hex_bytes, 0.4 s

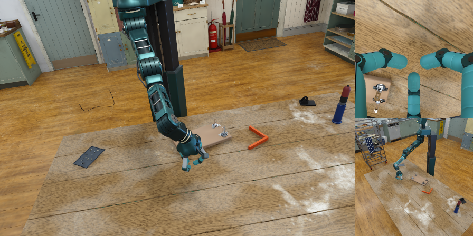R -26 733 714, -3 100 3, -99 -2 -14, 22, tips 0 -19 137, 16 9 137, -17 10 136. Base. Camera 870, -6 56 82, 99 11 0

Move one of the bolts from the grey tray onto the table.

81885780880E80582BDA1800800800800800800800800800800800800
